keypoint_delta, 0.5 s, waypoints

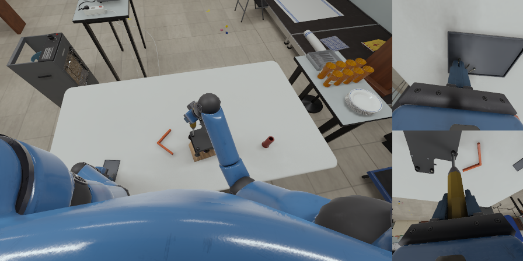R -26 629 401, -31 89 34, -74 1 -67, 36. L -505 960 174, 12 99 -2, 13 0 99, 2. Base. Camera 977, 0 89 46, 100 0 0

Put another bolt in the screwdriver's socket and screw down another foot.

R499497502490499493505499505 L500484503503499493505499502 B500500500
